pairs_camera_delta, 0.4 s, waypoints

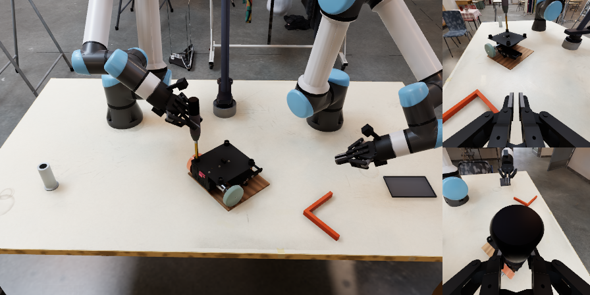R -85 -82 1139, 77 57 28, -20 63 -75, 33. L 389 35 1190, -85 27 45, 19 -63 75, 8. Camera 937, 0 -76 -65

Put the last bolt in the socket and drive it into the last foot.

R: position x=-1 y=+0 z=+2 rotation rx=+0.0 ry=-0.1 rz=+0.1 grip=-10 | L: position x=+0 y=+0 z=+0 grip=+1
